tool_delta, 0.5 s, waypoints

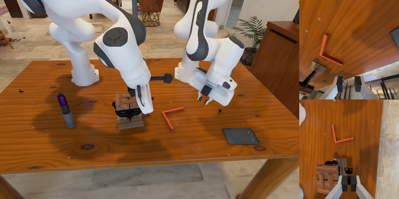R 1 416 532, 31 91 26, 13 23 -96, 6. L 258 515 639, -28 96 -8, 72 15 -67, 20. Camera 669, 1 63 78, 100 -1 0

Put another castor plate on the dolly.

R494489504498495458498 L574534515494542492500
